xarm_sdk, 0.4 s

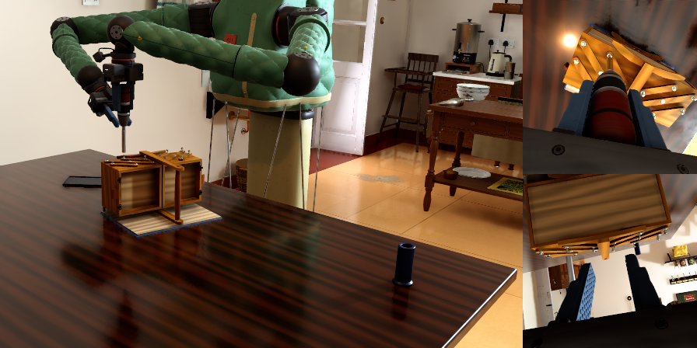R 673 -46 238, 8 83 -56, -99 10 0, 33. L 778 82 317, 0 0 -100, -100 0 0, 35. Camera 1955 1449 631, -78 -57 -27, -60 80 5
right.set_servo_cartesian([673.1, -46.0, 237.5, -179.9, 56.2, -95.7])
right.set_gripper_position(258)
left.set_servo_cartesian([778.3, 82.1, 317.2, -179.9, -0.2, -90.0])
left.set_gripper_position(273)

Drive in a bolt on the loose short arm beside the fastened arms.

right.set_servo_cartesian([673.3, -46.0, 237.4, -179.9, 56.1, -95.8])
left.set_servo_cartesian([778.0, 81.7, 309.9, -179.9, -0.2, -90.0])
left.set_gripper_position(196)
